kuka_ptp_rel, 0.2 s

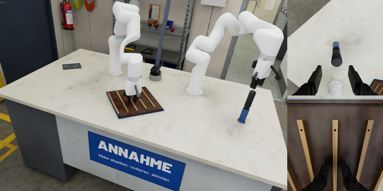R joints 68 23 -28 125 17 37 -15, 427 -22 39, -2 -2 -100, 68 -73 0, 30. L joints 27 -41 -64 121 -37 82 31, 288 672 269, 0 0 -100, 83 -56 0, 62. Camera 1533 415 805, -81 -26 -52, -35 93 7

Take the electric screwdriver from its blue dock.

R: PTP_REL {A1 0.34, A2 -1.01, A3 -0.47, A4 0.09, A5 -0.81, A6 0.80, A7 0.54}
